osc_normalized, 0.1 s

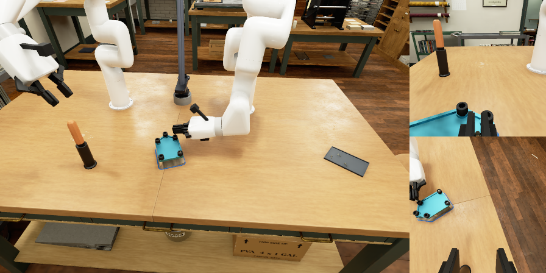R 576 -242 1120, 15 55 -82, 96 -26 0, 40. L 377 43 856, -4 -99 -16, -100 4 0, 6. Camera 1093 190 1427, -76 -5 -64, -7 100 1

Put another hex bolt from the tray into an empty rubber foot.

[0.000, 0.000, 0.000, 0.000, 0.000, 0.000, 0.09, 0.000, 0.000, -0.012, 0.000, 0.000, 0.000, 0.99]
